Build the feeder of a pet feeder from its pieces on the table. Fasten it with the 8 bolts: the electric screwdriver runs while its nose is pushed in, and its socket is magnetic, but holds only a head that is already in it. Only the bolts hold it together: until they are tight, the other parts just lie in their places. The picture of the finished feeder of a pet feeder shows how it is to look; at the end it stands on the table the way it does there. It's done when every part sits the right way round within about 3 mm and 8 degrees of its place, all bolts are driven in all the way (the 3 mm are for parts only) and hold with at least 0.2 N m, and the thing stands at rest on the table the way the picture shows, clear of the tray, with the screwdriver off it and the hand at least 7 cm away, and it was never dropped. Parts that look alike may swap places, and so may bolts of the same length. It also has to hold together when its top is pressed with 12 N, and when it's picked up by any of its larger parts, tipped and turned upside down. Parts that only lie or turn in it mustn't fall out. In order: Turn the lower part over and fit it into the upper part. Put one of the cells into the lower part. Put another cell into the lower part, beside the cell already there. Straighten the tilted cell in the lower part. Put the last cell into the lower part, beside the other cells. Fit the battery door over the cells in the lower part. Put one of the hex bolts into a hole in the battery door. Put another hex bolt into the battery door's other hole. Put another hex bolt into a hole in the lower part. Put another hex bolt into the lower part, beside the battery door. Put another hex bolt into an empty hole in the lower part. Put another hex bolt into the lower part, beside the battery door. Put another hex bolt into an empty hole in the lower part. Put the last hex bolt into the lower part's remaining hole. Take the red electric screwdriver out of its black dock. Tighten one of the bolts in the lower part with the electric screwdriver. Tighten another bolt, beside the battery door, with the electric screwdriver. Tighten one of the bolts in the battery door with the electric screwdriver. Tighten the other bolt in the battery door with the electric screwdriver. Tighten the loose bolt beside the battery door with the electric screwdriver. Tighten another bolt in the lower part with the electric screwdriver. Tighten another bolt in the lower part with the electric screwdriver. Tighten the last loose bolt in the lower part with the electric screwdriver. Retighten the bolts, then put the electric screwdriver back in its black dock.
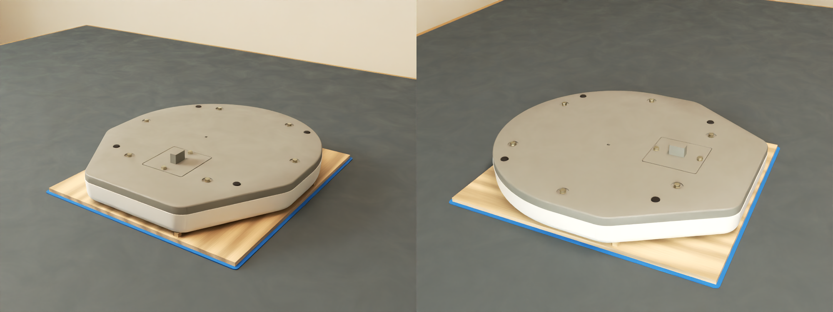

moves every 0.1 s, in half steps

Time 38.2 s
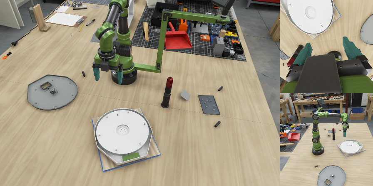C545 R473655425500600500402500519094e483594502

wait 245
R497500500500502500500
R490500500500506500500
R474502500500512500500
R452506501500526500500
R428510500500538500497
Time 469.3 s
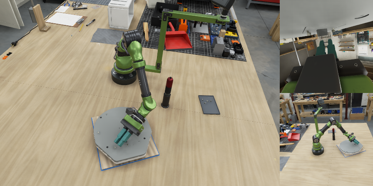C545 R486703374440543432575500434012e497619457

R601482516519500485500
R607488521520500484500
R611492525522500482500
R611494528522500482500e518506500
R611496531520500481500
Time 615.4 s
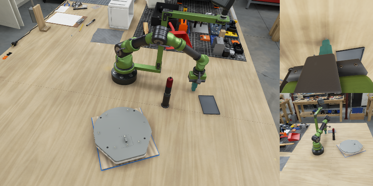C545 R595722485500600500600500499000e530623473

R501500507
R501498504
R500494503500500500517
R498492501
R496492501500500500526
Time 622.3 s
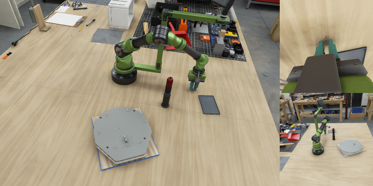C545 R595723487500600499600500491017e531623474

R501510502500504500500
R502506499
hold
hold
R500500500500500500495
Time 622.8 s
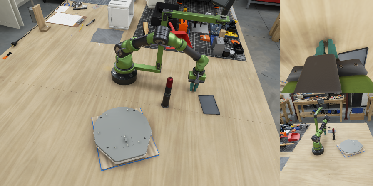C545 R595724487500600499599500489014e532624474

hold
R500500500500500500497
hold
hold
hold
R500500500500500500497
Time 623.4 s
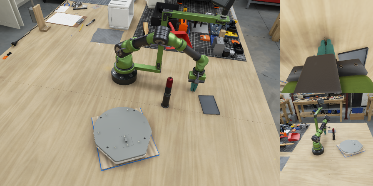C545 R595724487500600499599500489006e532624474

R500500500500500500504
hold
hold
hold
hold
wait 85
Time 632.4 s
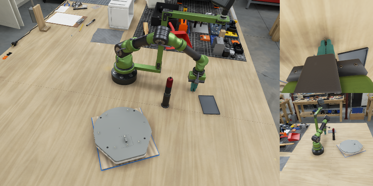C545 R595724487500600499599500489005e532624474

R500494500
R499486498
R496472493500506500500
R492458484497516500500
R486448465491534502500e472470507
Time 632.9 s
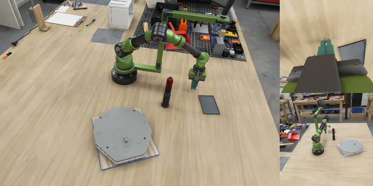C545 R594717484500600498598500481005e529620475

R481444448488552505500
R472448435485566507500
R466454430485574510500
R460460429486578511500
R454462429486578514500
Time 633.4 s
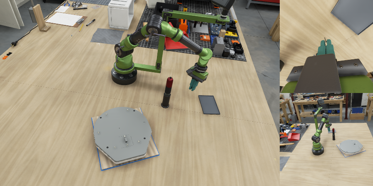C545 R585704466487598489566500425005e523613478

R450468433487578516500
R450472435490578516500
R449476438494578518500
R446480441498578520500
R443482446500578518500
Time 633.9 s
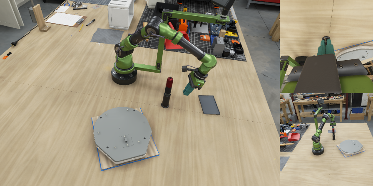C545 R570697449465594502497501400005e523614476

R444482450502578519500
R445484455505578519500
R442490457507578518500
R441494460510578515500
R442496464513578515500
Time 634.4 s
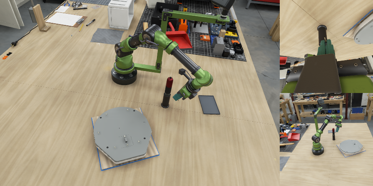C545 R555694438464586536430501429005e520619468

R442498467516578513500
R443500469516578510500
R445504470516578507500
R446508469517578504500
R446510469520578502500
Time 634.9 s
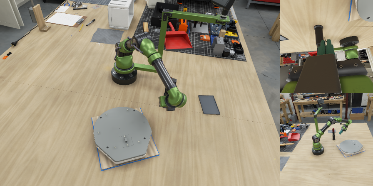C545 R539695430497576565400500495005e509623458

R446512469520578499500
R445516470517578496500
R443518472516578494500
R444524473516578492500
R444528473514576489500
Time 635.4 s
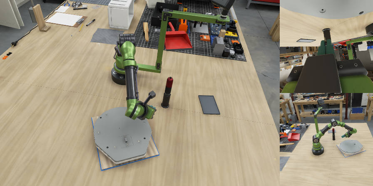C545 R524700422550563560423500564005e492622454

R448528475511570488500
R454524478508560488500
R469516487505542491500
R484508493502524496500
R493504498
